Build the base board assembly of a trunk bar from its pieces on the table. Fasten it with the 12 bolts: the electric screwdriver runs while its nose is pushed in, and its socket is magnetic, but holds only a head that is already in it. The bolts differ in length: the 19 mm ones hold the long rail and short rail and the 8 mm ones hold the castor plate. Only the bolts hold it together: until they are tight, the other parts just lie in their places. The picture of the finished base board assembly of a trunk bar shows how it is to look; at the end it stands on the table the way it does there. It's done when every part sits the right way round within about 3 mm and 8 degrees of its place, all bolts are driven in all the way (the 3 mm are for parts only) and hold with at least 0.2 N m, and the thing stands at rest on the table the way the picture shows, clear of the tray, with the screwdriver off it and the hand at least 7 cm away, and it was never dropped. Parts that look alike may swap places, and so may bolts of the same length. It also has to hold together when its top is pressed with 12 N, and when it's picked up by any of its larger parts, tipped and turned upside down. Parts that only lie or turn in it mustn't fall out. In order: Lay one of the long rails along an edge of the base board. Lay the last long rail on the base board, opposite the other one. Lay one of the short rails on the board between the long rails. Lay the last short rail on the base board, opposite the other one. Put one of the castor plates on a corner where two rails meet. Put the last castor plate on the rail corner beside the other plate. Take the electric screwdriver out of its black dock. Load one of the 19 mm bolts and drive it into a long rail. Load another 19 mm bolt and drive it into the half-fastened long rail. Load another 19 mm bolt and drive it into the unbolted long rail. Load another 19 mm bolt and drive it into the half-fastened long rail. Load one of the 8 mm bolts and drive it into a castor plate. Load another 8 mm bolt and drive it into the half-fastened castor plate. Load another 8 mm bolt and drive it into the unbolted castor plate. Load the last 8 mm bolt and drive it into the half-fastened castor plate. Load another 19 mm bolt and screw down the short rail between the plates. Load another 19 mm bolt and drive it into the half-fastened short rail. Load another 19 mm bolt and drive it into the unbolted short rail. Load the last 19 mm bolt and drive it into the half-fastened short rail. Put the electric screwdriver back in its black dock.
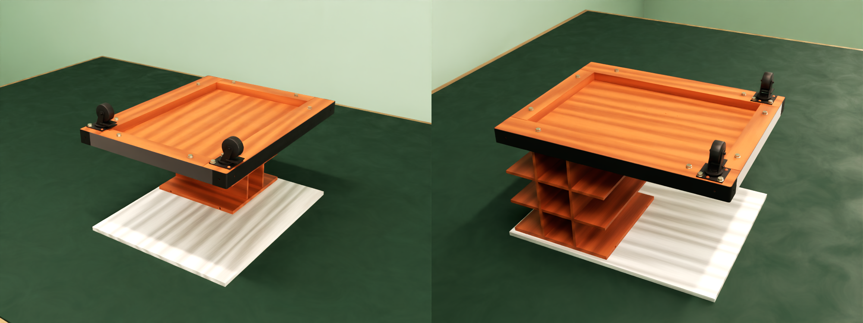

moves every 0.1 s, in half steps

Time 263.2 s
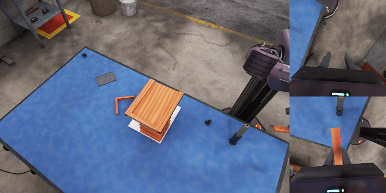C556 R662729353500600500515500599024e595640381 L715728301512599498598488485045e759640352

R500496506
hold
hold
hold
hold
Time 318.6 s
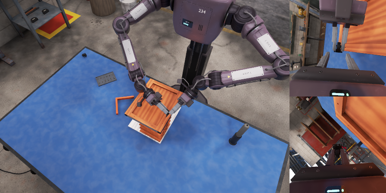C556 R517737383569521431533576556017e453677493 L522735383435561455532576556053e642671403

L533472522
L530472524
R499498504 L525472520
R498496512496494505500 L515478513
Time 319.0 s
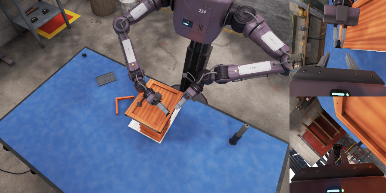C556 R517737384569521431532576556017e453677493 L528729387435561455532576556053e649667406

R497492524492484512500 L506486508
R494488542489470522500 L501492504
R491486558486458531500 L499496502
R489484566483452537500
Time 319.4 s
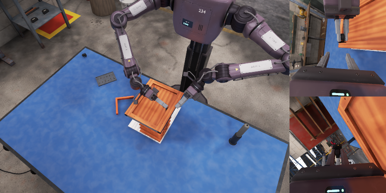C556 R515735393580530447503585553017e451669493 L529728387435561455532576556053e650666407

R487484569480448538500e490436497
R487488571480446538500e494442500
R484490573482446538500e498444501
R481492570480448540500e501440498 Le495498496
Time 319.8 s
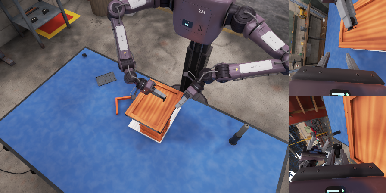C556 R512733408584548474461586532017e448655494 L529728387435561455532576557053e650667407

R479496571480448540500e506440495
R479494569482446540500e511438491
R477500568482446540500e514444489
R476500566482446540500e515448492
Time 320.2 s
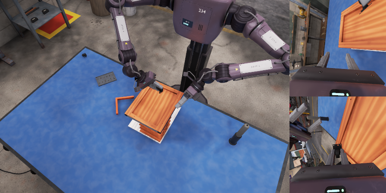C556 R507732422572569496430572498017e450641494 L529728387435561455532576556053e650666407

R474504565482448540500e514452494
R473508567482448540500e513460498
R472508567480446540500e510468503
R472510565480446540500e504478507
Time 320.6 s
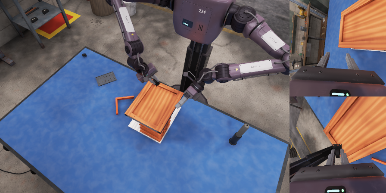C556 R501734436547588508421546459017e451632496 L529728387435561455532576556053e650666407

R473510563482448540500e497488510
R471512560481448542500e497494510
R472514558480448540500e499490510
R474512553483452537500e497496511
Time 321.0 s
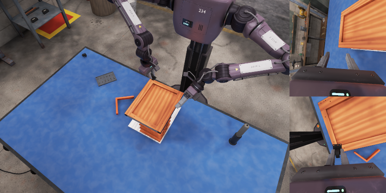C556 R495737449515599506435515425017e450630499 L529728387435561455532576556053e650666407

R476508545484460531500
R484504533489470522500
R490502520493482515500
hold
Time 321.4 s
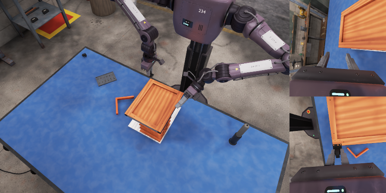C556 R492738455500600501450500414017e450628501 L529728387435561455532576556053e650666407

hold
hold
hold
hold
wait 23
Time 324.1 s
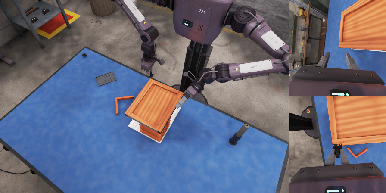C556 R492738454500600501449500414017e450628501 L529728387435561455532576556053e650666407

R499504504
R499512504
R499526502e495524488
R499540502e489544486
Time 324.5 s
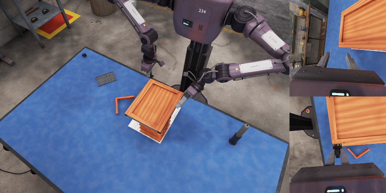C556 R491743455500600501449500414017e450630500 L529728387435561455532576556053e650666407

R499544502e488552490
R499536504e489550497
R499524502
R499516502
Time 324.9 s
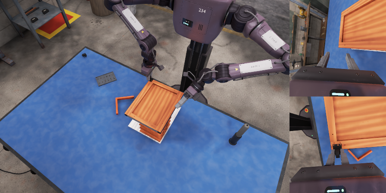C556 R491750454500600501449500414017e448640499 L529728387435561455532576556053e650666407

R501508502
R501504502
hold
R499500502
hold
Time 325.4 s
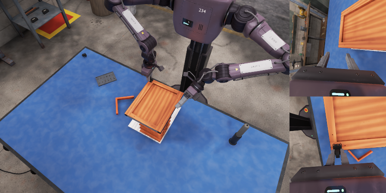C556 R491751454500600501449500414017e448641498 L529728387435561455532576556053e650666407

hold
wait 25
R499502502
R499508502
R501512504
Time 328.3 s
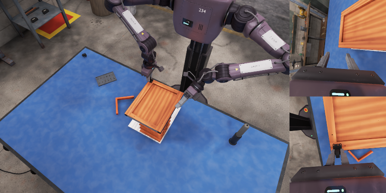C556 R491752454500600501449500414017e448641498 L529728387435561455532576556053e650666407

R501514504
R501512502
R501508502
R499504502
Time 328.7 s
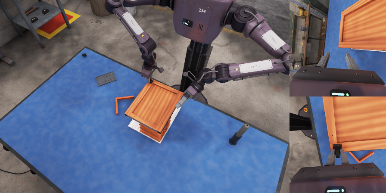C556 R491755455500600501449501414017e448643497 L529728387435561455532576556053e650666407

R499502502
R499502502
R499502502
R499502502
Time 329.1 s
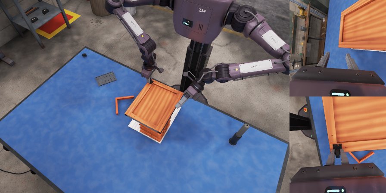C556 R491756455500600501449500414017e448643497 L529728387435561455532576556053e650666407

hold
hold
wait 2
R501500502499498502500
hold
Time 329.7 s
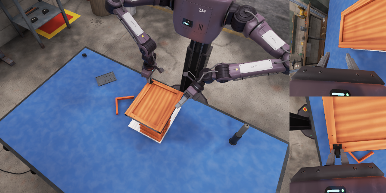C556 R491756455499600500450500413017e448643497 L529728387435561455532576556053e650666407

R501500502500500500500
hold
hold
hold
hold
hold
hold
hold
hold
hold
hold
hold
hold
hold
hold
hold
hold
hold
hold
hold
hold
hold
hold
hold
R499500502
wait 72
R501500502500500500515
R501500502500500500511
hold
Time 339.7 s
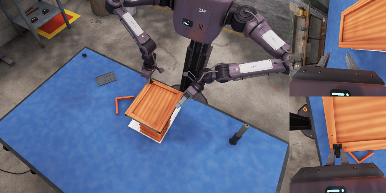C556 R491756455499600500450500413017e448643497 L529728387435561455532576556053e650666407

hold
hold
hold
hold
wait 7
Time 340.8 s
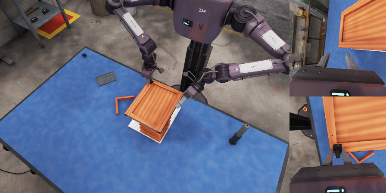C556 R491756455499600500450500413028e448644496 L529728387435561455532576556053e650666407

R499496502 L499496502
R499486502 L499486502
R499470502e500476500 L501470504e496474499
R499456502e501458498 L501456504e496454499
